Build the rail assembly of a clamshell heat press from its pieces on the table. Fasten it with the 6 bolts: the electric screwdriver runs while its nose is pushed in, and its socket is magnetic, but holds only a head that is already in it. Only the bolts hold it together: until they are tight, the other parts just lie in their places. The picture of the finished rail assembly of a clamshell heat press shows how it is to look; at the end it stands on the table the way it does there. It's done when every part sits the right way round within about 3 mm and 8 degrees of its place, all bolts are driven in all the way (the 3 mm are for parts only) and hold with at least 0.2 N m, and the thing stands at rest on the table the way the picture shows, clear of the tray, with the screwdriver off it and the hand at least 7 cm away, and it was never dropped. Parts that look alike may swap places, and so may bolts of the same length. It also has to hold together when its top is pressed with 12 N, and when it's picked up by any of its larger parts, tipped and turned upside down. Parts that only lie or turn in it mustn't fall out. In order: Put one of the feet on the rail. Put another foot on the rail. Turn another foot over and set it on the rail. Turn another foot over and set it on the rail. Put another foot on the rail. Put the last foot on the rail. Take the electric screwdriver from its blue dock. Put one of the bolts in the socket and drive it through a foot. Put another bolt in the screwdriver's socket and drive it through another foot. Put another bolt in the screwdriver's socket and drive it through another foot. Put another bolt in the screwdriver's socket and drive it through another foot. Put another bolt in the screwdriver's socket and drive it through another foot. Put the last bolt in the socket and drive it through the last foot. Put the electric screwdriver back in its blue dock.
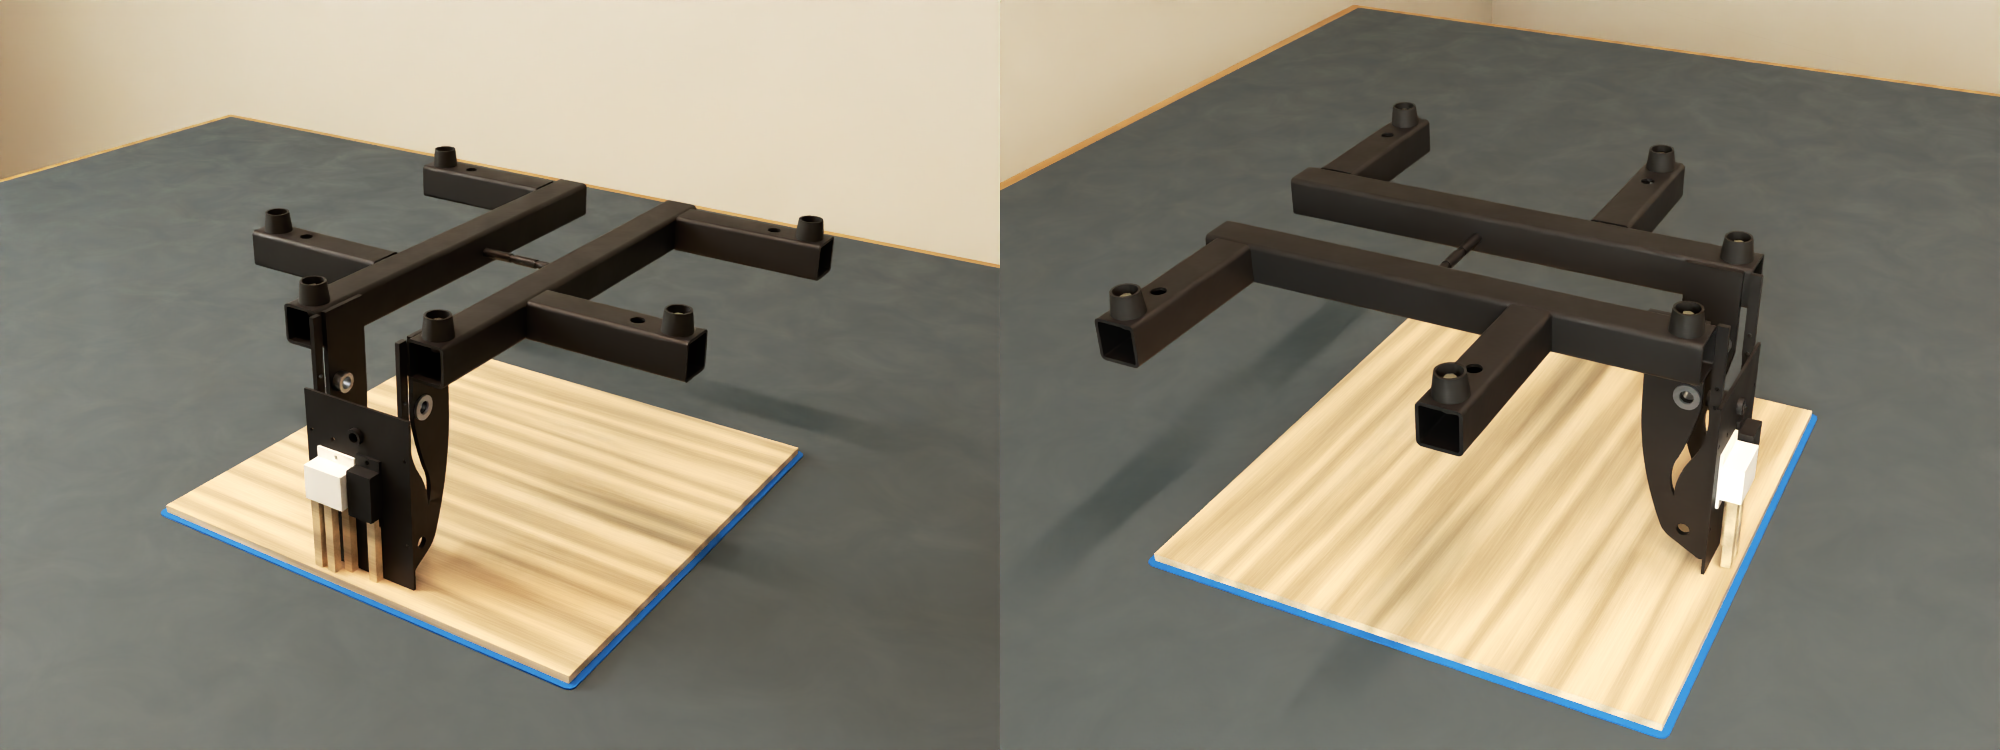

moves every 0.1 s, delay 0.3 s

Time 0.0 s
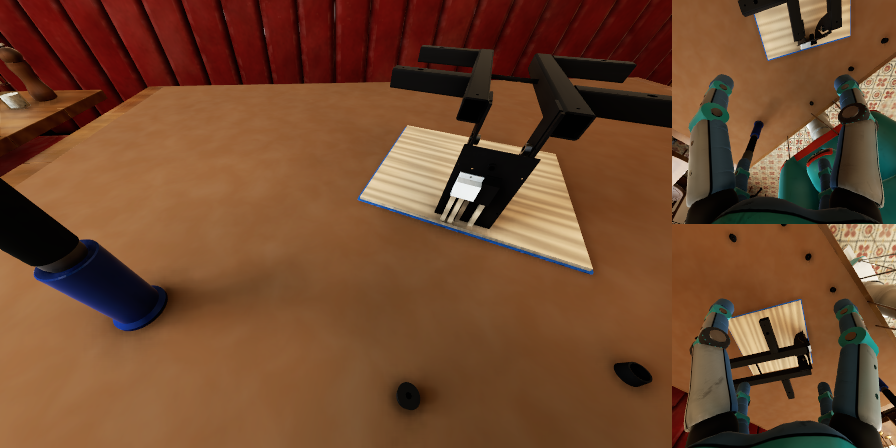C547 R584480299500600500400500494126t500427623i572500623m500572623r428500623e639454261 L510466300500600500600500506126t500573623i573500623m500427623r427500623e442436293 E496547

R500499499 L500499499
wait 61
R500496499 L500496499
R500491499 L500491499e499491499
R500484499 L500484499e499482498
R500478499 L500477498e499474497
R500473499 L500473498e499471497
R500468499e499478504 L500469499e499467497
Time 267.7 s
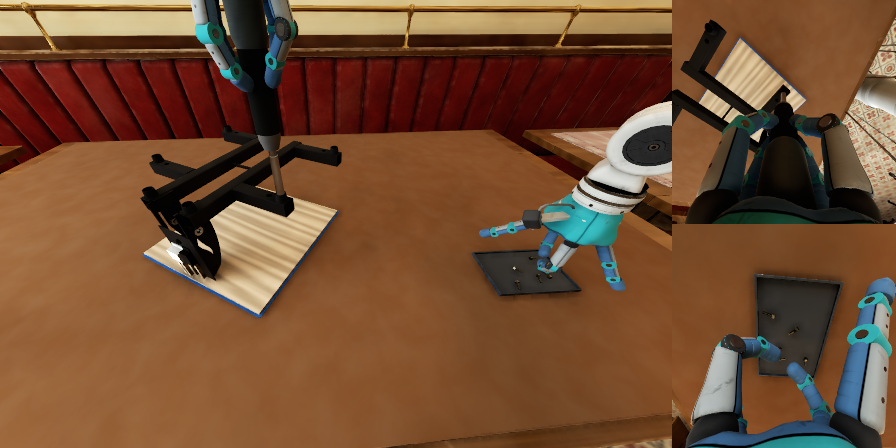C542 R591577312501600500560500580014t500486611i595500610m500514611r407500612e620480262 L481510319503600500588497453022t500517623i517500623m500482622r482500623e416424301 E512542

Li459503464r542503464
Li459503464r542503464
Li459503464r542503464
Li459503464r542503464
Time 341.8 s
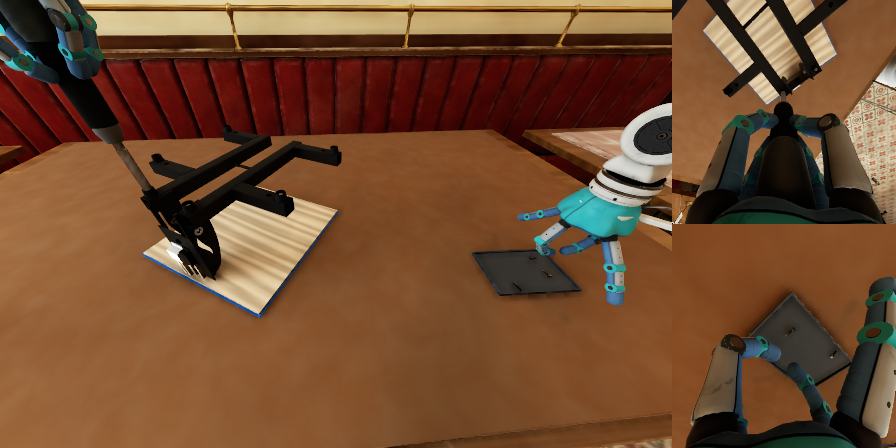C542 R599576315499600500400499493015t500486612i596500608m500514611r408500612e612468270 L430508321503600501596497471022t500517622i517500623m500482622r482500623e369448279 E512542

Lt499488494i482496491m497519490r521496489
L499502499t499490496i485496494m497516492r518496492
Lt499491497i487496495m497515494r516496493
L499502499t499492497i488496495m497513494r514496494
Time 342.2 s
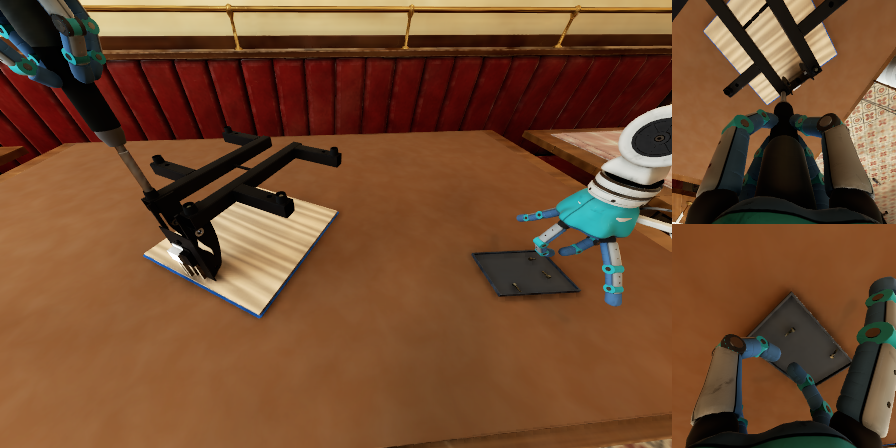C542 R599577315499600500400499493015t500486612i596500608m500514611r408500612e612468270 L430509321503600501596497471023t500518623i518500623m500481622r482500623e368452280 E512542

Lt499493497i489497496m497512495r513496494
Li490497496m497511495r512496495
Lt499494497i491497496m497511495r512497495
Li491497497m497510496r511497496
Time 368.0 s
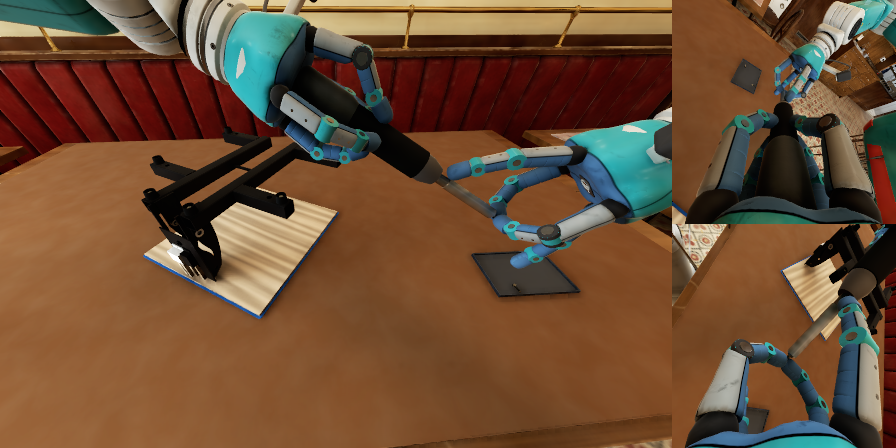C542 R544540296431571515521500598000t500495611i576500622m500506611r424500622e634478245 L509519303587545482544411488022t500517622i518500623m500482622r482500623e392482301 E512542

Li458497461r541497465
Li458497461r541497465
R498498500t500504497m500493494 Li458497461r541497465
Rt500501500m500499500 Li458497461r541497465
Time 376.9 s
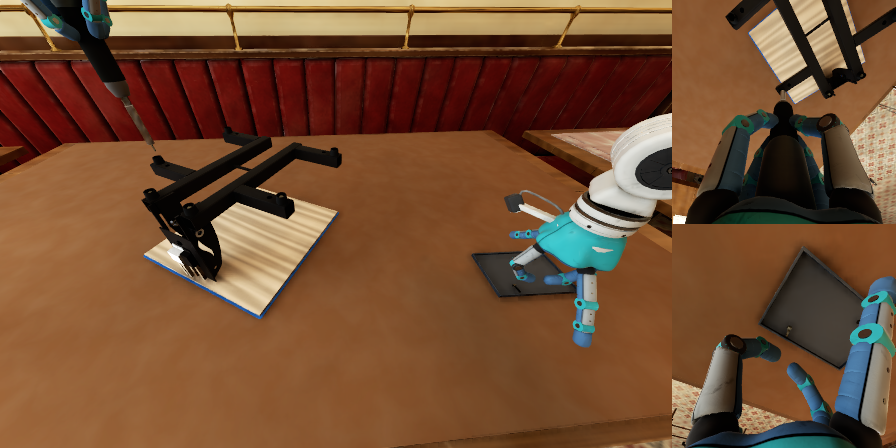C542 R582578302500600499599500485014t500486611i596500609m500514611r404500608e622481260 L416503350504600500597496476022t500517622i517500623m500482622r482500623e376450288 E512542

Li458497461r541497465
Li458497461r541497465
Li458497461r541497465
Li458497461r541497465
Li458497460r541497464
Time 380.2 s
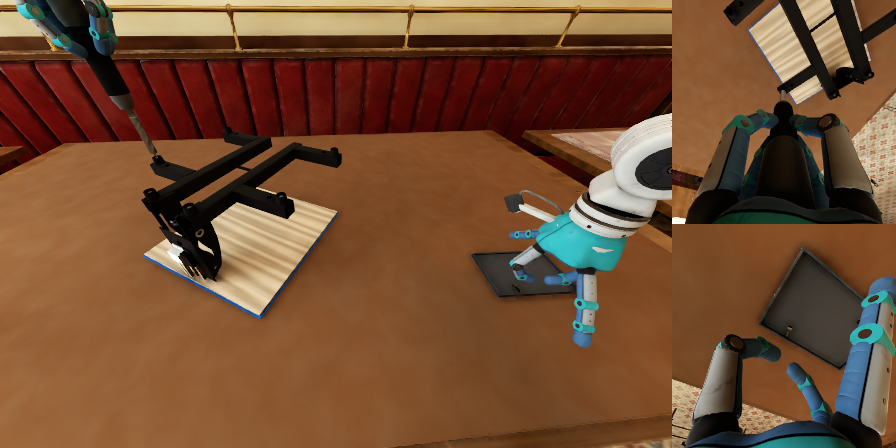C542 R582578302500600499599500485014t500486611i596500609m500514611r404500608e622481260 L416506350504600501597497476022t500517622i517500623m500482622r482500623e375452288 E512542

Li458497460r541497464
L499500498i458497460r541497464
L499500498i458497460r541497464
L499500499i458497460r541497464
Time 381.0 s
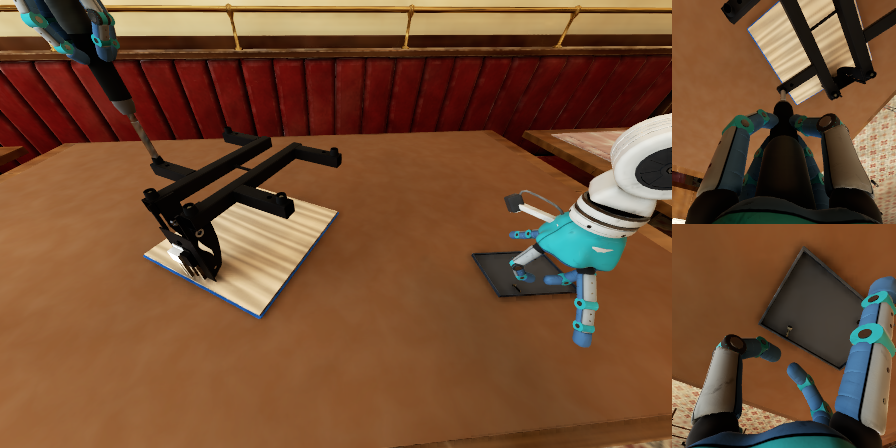C542 R582578302500600499599500485014t500486611i596500609m500514611r404500608e622481260 L415508349504600501597497476022t500517622i517500623m500482622r482500623e375452288 E512542

Li458497460r541497464
L500497499i458497460r541497464
Li458497460r541497464
Li458497460r541497464
Li458497460r541497464
Li458497460r541497464
Li458497460r541497464
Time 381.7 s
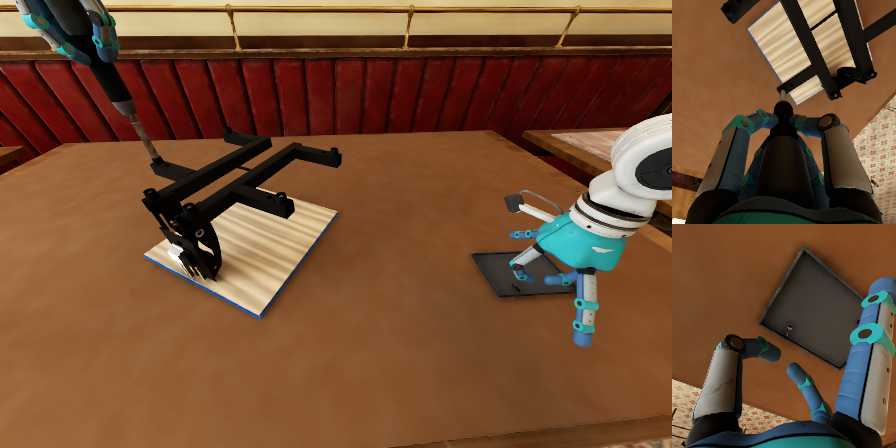C542 R582578302500600499599500485014t500486611i596500609m500514611r404500608e622481260 L415508349504600501597497476022t500517622i517500623m500482622r482500623e375452288 E512542

Li458497460r541497464
Li458497460r541497464
Li458497460r541497464
L500498499i458497460r541497464
L500499499i458497460r541497464
L500501499i458497460r541497464
L500502499i458497460r541497464
L500503499i458497460r541497464
Li458497460r541496464
L500502499i458497460r541496464
L500503499i458497460r541496464
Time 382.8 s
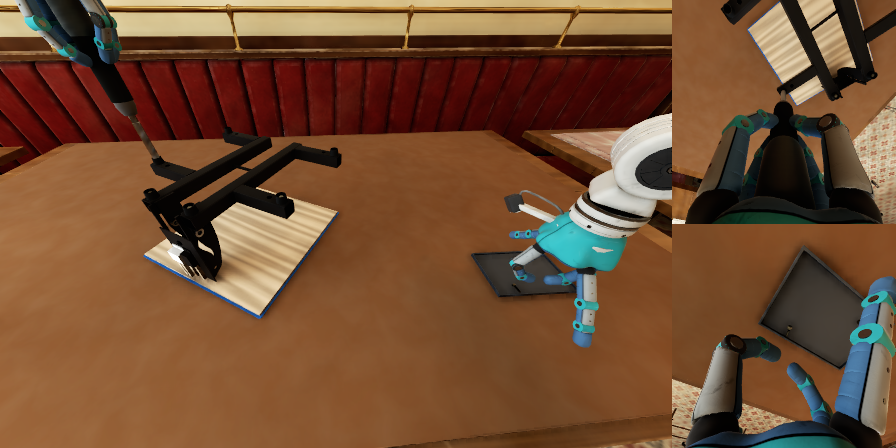C542 R582578302500600499599500485014t500486611i596500609m500514611r404500608e622481260 L416508350504600501597497476022t500517622i517500623m500482622r482500623e375452288 E512542

Li458497460r541496464
Li458497460r541496464
L499503499i458497461r541496464
Li458497460r541496464
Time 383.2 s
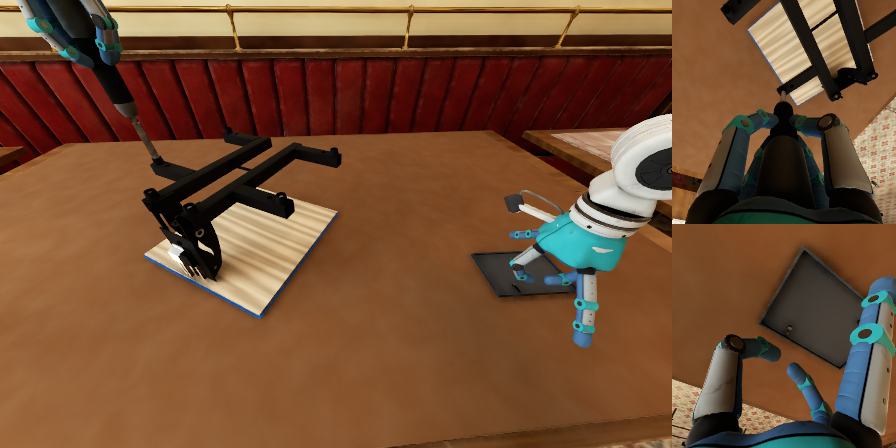C542 R582578302500600499599500485014t500486611i596500609m500514611r404500608e622481260 L416509350504600501597497476022t500517622i517500623m500482622r482500623e375453288 E512542

L499503499i458497460r541496464
Li458497461r541496464
L500504499i458497461r541496465
Li458497461r541496464
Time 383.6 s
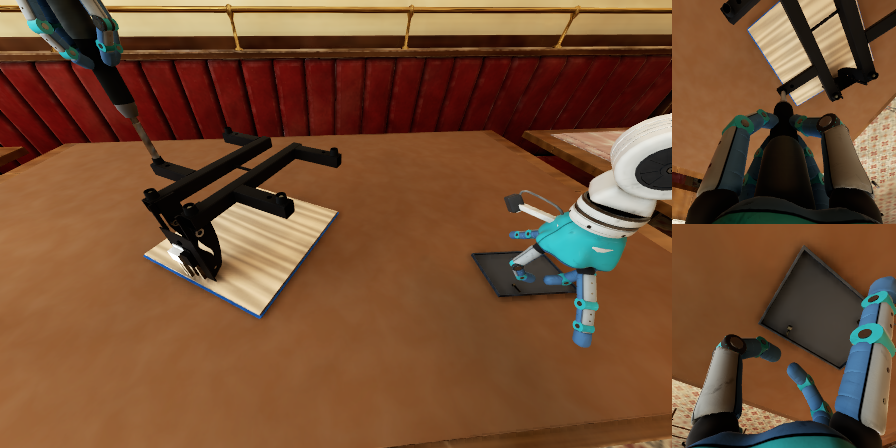C542 R582578302500600499599500485014t500486611i596500609m500514611r404500608e622481260 L416509350504600501597497476022t500517622i517500623m500482622r482500623e375453288 E512542

Li458497461r541496465
Li458497461r541496464
Li458497461r541496465
Li458497461r541496465e497519501
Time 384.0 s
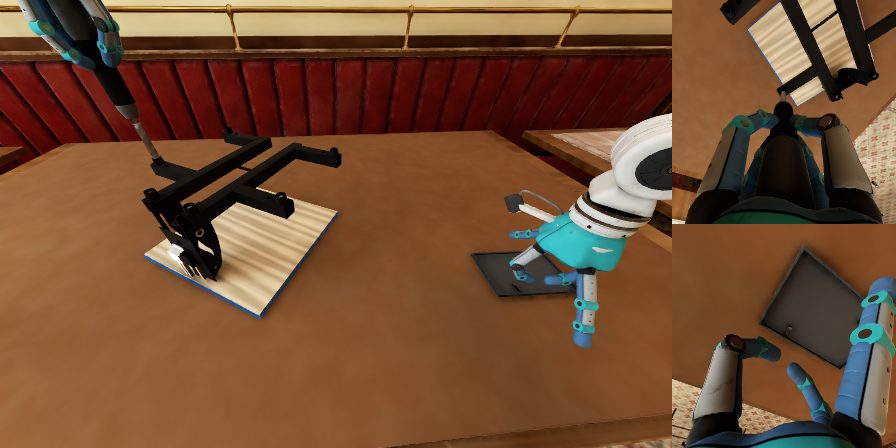C542 R582578302500600499599500485014t500486611i596500609m500514611r404500608e622481260 L416509350504600501597497476022t500517622i517500623m500482622r482500623e375453288 E512542

Lt500475483i461496467m500534476r537496471
L498504499t500480489i467496476m500527485r531495480
L499503499t500485492i473495483m500520490r525495486
Lt500489495i477495487m500516494r520495490
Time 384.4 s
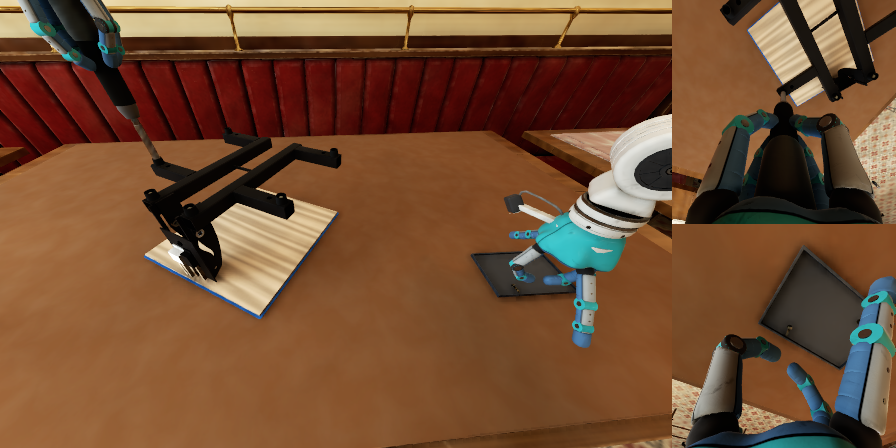C543 R580577303500600499599500486014t500486611i596500609m500514611r404500608e620480262 L413509350504600501597497477022t500517622i517500623m500482622r482500623e372457289 E512542

L499504499t500490496i480496489m500513495r518495492
Lt500491497i482497491m500511496r516495493
Lt500492496i484497492m500510496r514495493
Lt500493497i485497493m500509497r513496494
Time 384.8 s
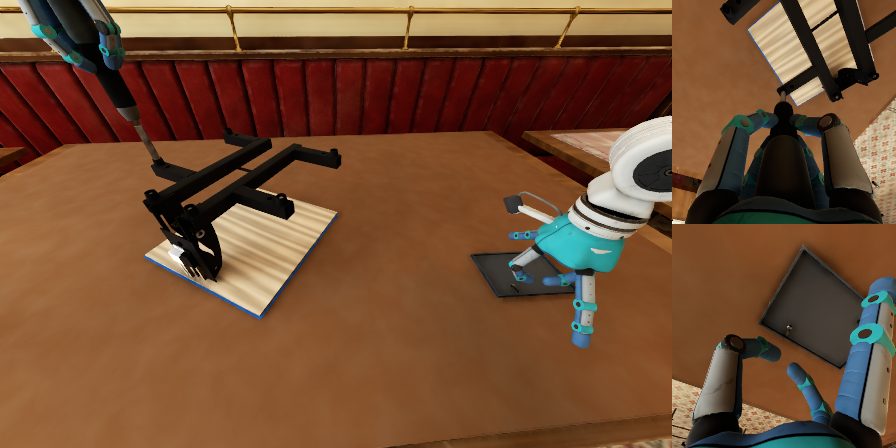C543 R580577303500600499599500486014t500486611i596500609m500514611r404500608e620481262 L413509350504600501597497477023t500518623i518500623m500481623r482500623e372457289 E512542

Li486497494m500508497r513496495
Li486497494r512496495
Li487498494r512496495
Lt500492497i485497493m500511496r514496494
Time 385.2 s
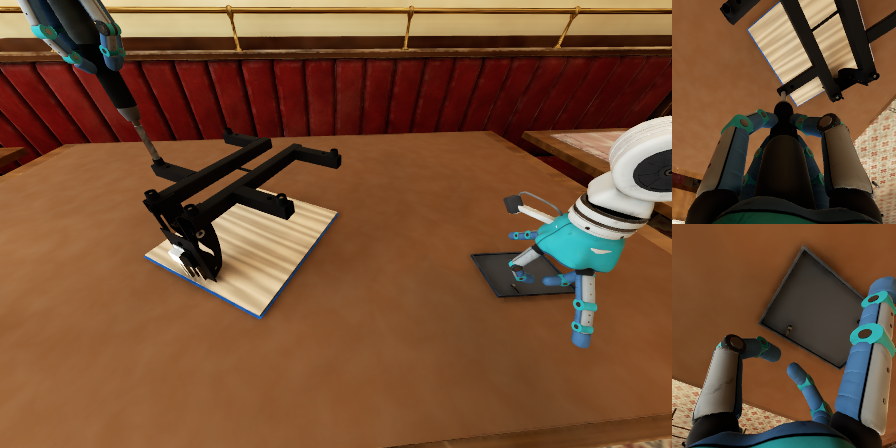C542 R582578302500600499599500485014t500486611i596500609m500514611r404500608e622482260 L416510350504600501597497476024t500518623i518500623m500481623r481500623e374458288 E512542

L499504498t500482490i473497483m500523488r526496485
Lt500473482i461498469m500535475r538497471
Lt500469477i458498462m500540468r542497464
Li458498462r542497464
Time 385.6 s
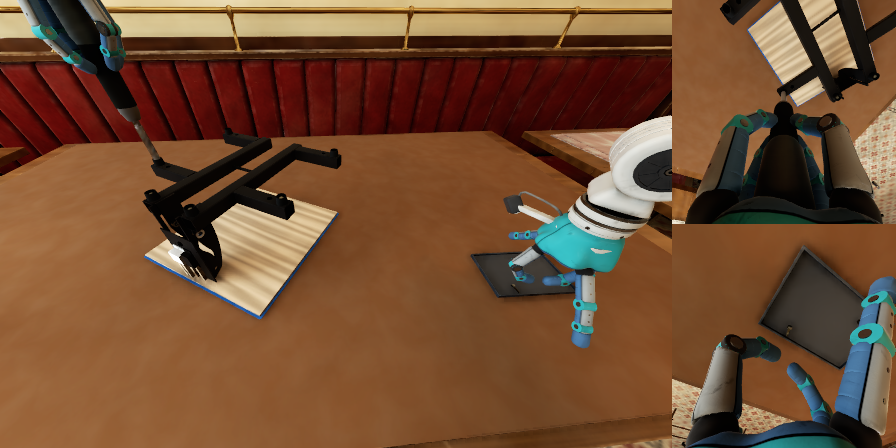C542 R582578302500600499599500485014t500486611i596500609m500514611r404500608e622482260 L416510350504600501597497476023t500518623i518500623m500481623r482500623e374458288 E512542

L499504499t500470478i458498463r541497465
Li458498463r541497465
Li458498463r541497465
Li458498463r541497465
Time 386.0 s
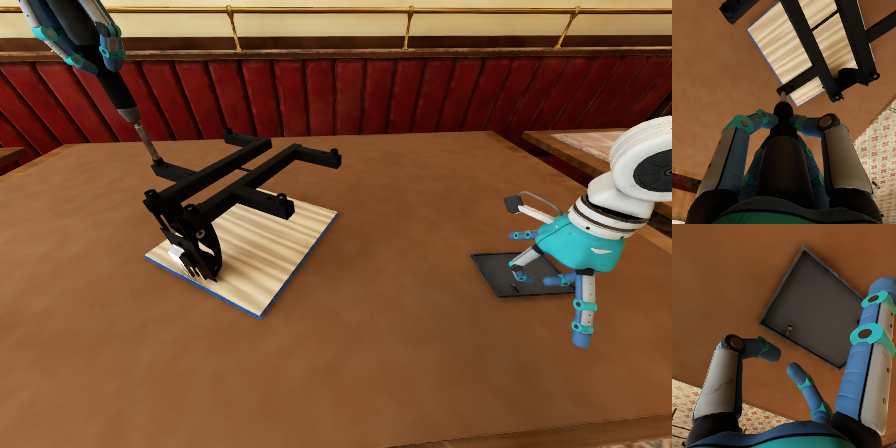C542 R582578302500600499599500485014t500486611i596500609m500514611r404500608e622482260 L416510350504600501597497476022t500517622i518500623m500482622r482500623e374458288 E512542

L499504499i458498463r541497465
Li458498463r541497465
Li458498463r541497464
Li458498463r541497465
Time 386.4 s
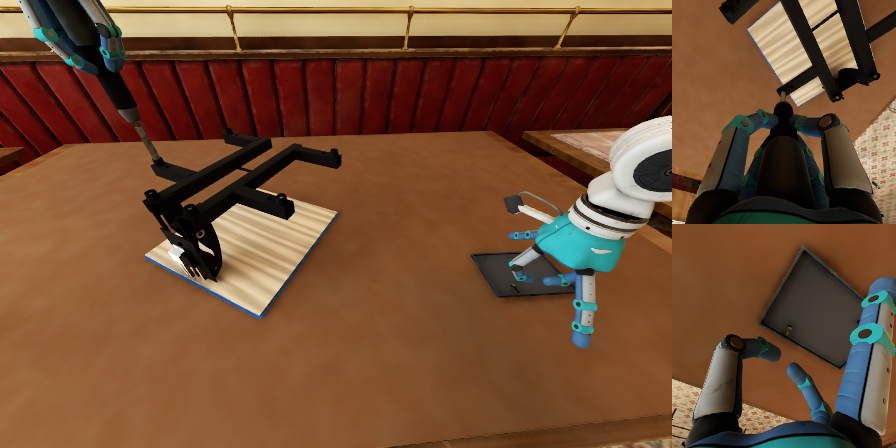C542 R582578302500600499599500485014t500486611i596500609m500514611r404500608e622482260 L416511350504600501597497477022t500517622i518500623m500481622r482500623e374458288 E512542

L499504499i458498463r541497465
Li458498463r541497465
Li458498463r541497465
Li458498463r541497465
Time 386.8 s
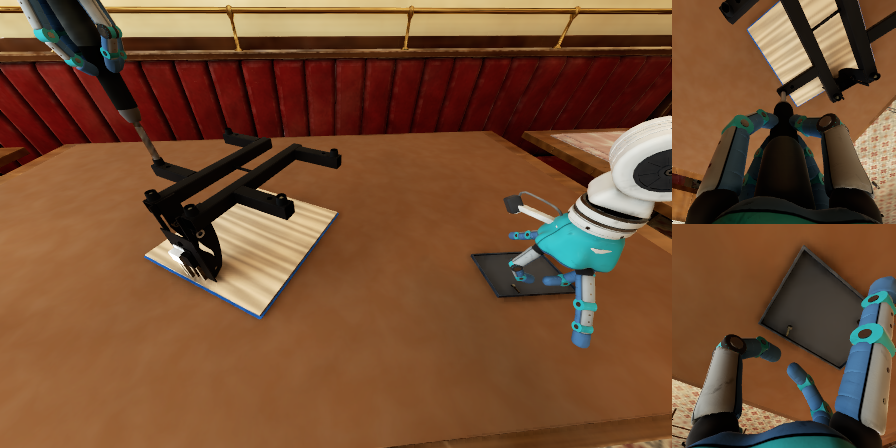C542 R582578302500600499599500485014t500486611i596500609m500514611r404500608e622482260 L416511350504600501597497476022t500517622i518500623m500482622r482500623e374458288 E512542

Li458498463r541497464e499518501
Li458498463r541497464
Li458498463r541497464
Li458498463r541497465
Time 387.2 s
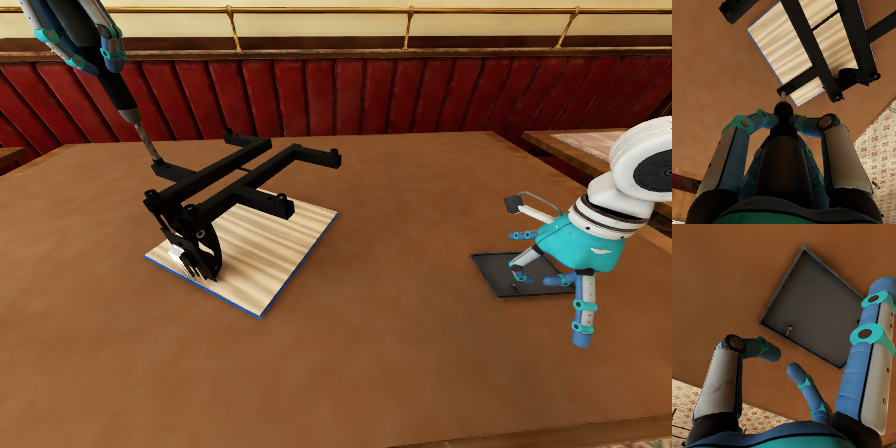C542 R582578302500600499599500485014t500486611i596500609m500514611r404500608e622482260 L416511350504600501597497476022t500517622i518500623m500481622r482500623e374461289 E512542

R500499500 Li458498463r541497465
Li458498463r541497465
Li458498463r541497465
Li458498463r541497465
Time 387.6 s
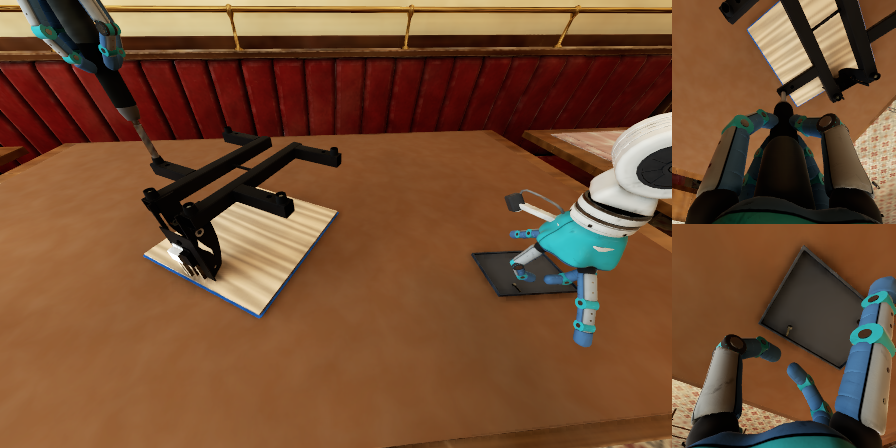C542 R582577302500600499599500485014t500486611i596500609m500514611r404500608e622481260 L416510350504600501597497476022t500517622i518500623m500482622r482500623e374461289 E512542

Li458498463r541497465
Li458498463r541497465
Li458498463m500540468r541497465
Li458498463r541497465
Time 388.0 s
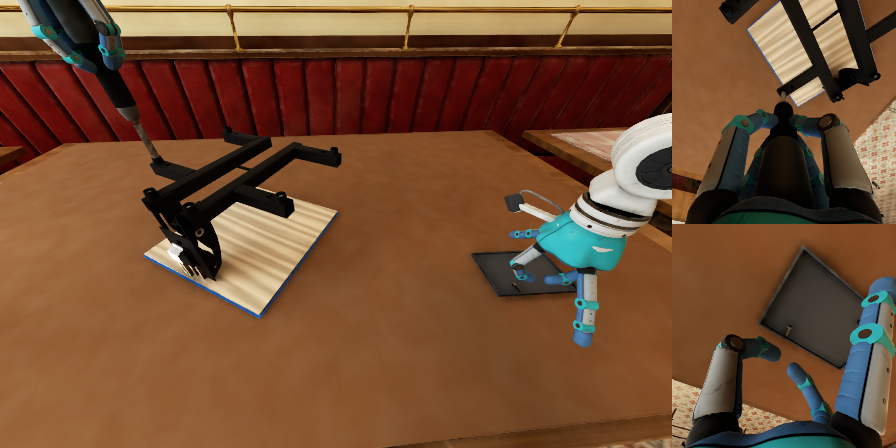C542 R582578302500600499599500485014t500486611i596500609m500514611r404500608e622481260 L416510350504600501597497476022t500517622i518500623m500482622r482500623e374461289 E512542

Li458498463r541497465
Li458498463r541497465
Li458498463r541497465
Li458498463r541497465
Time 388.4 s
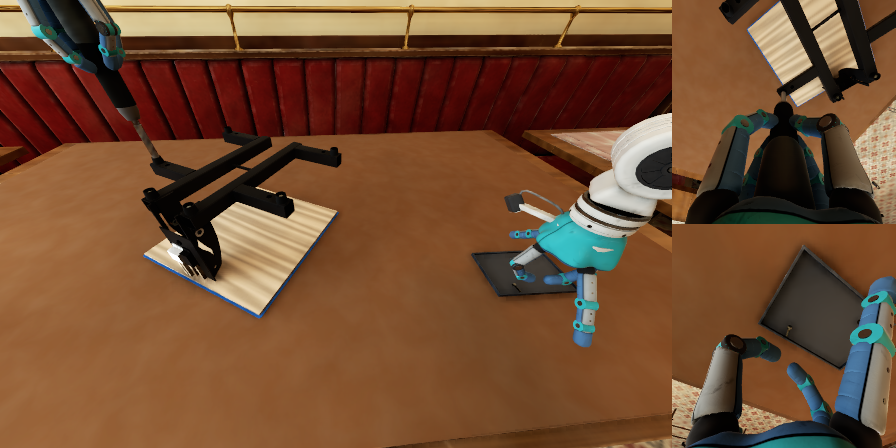C542 R582578302500600499599500485014t500486611i596500609m500514611r404500608e622481260 L416510350504600501597497476022t500517622i518500623m500482622r482500623e374461289 E512542

Li458498463r541497465
Li458498463r541497465
Li458498463r541497465
Li458498463r541497465
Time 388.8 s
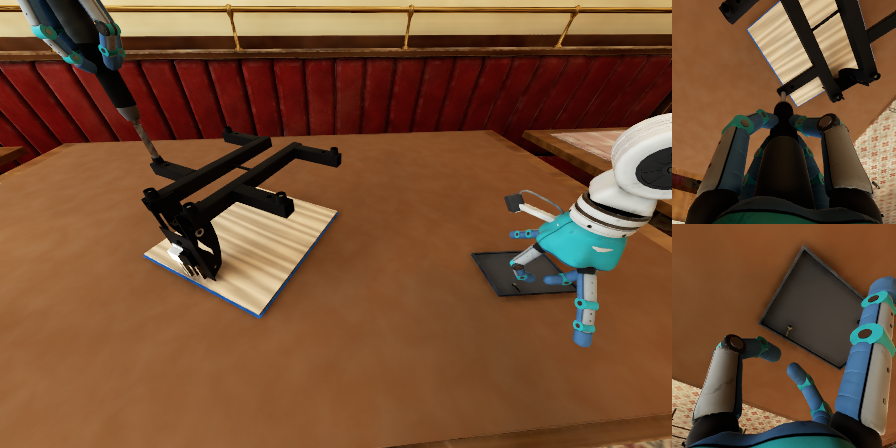C542 R582578302500600499599500485014t500486611i596500609m500514611r404500608e622481260 L416510350504600501597497476022t500517622i518500623m500482622r482500623e374461289 E512542

Li458498463r541497465
Li458498463r541497465
Li458498464r541497465
Li458498464r541497465
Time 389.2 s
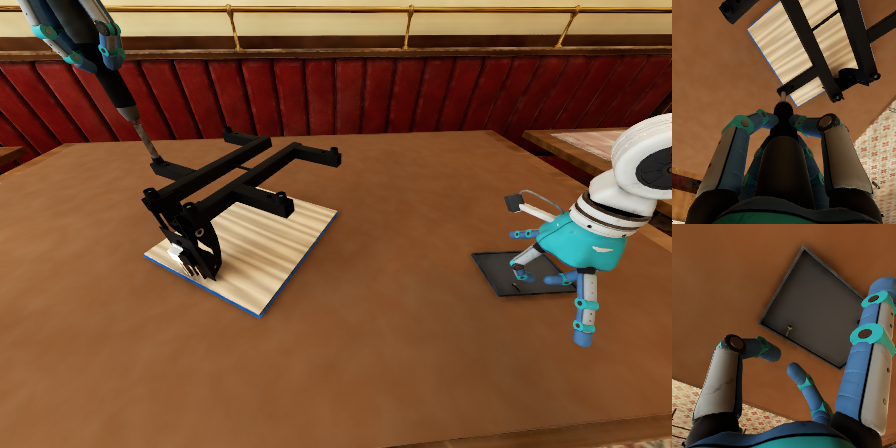C542 R582578302500600499599500485014t500486611i596500609m500514611r404500608e622481260 L416510350504600501597497476022t500517622i518500623m500482622r482500623e374461289 E512542

Li458498463m500540467r541497465
Li458498463r541497465
Li458498463r541497465
Li458498463r541497465
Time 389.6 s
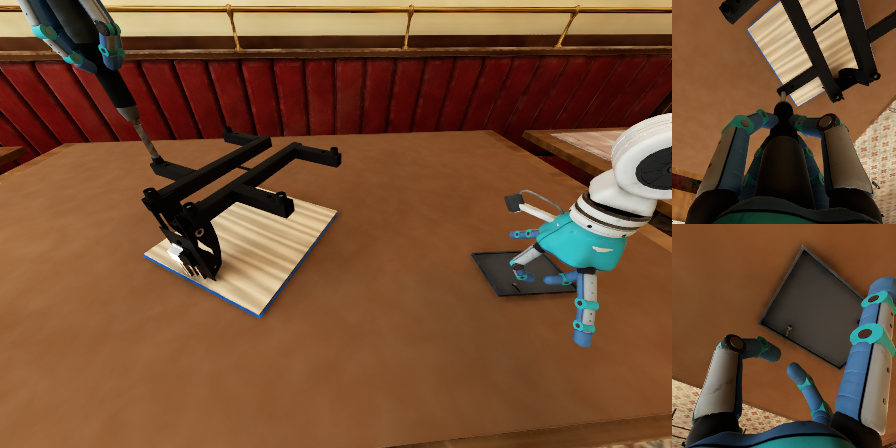C542 R582578302500600499599500485014t500486611i596500609m500514611r404500608e622481260 L416510350504600501597497476022t500517622i518500623m500482622r482500623e374461289 E512542

Li458498463r541497465
Li458498463r541497465
Li458498463r541497465
Li458498463r541497465
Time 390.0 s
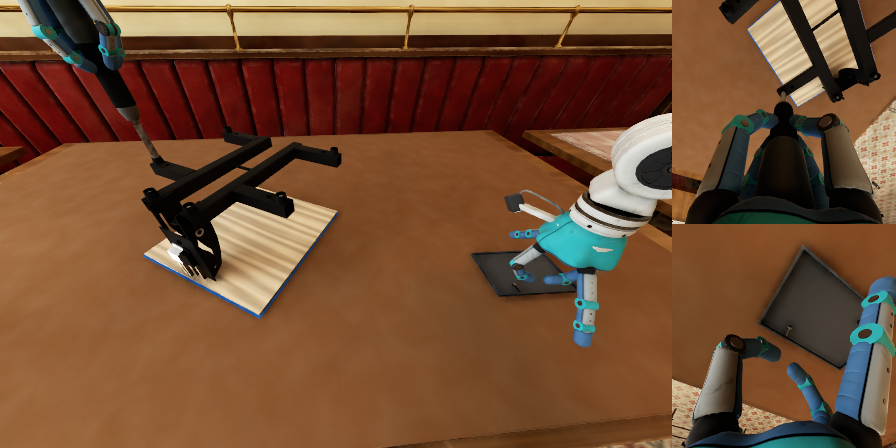C542 R582578302500600499599500485014t500486611i596500609m500514611r404500608e622481260 L416510350504600501597497476022t500517622i518500623m500482622r482500623e374461289 E512542

Lt500471479i458498463r541497465
Li458498463r541497465
Li458498463r541497465
Li458498463r541497465
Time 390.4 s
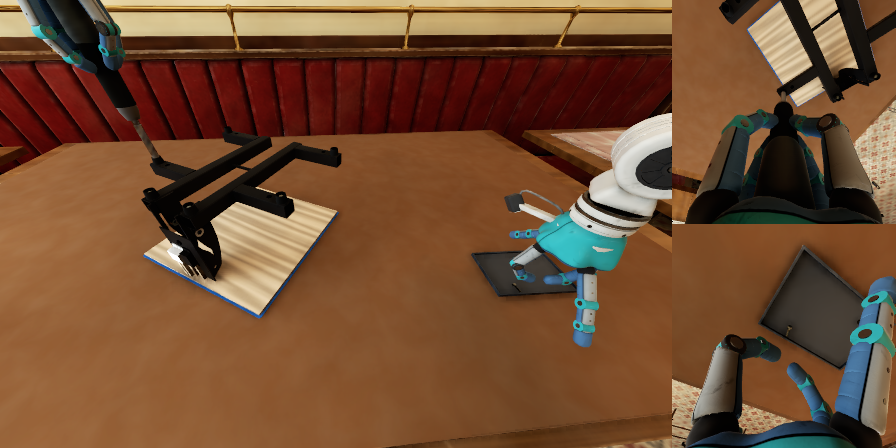C542 R582578302500600499599500485014t500486611i596500609m500514611r404500608e622481260 L416510350504600501597497476022t500517622i518500623m500482622r482500623e374461289 E512542

Li458498463r541497465
Li458498463r541497465
Li458498463r541497465
Li458498463r541497465
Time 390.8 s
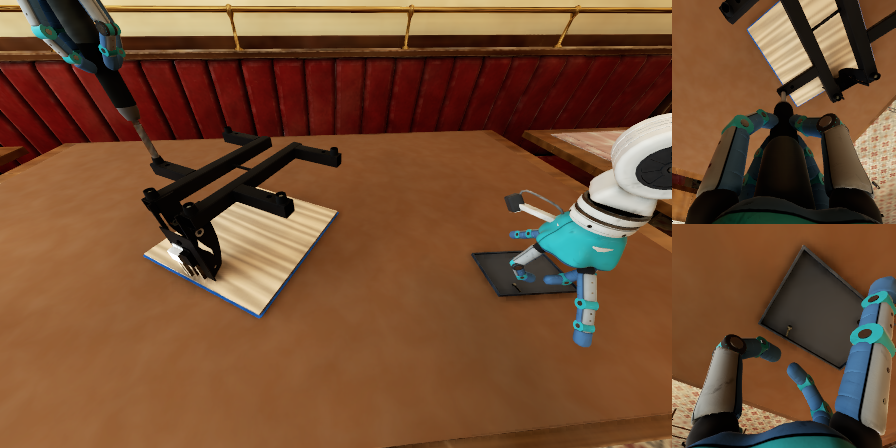C542 R582578302500600499599500485014t500486611i596500609m500514611r404500608e622481260 L416510350504600501597497476022t500517622i518500623m500482622r482500623e374461289 E512542

Li458498463r541497465
Li458498463r541497465
Li458498463r541497465
Li458498463r541497465
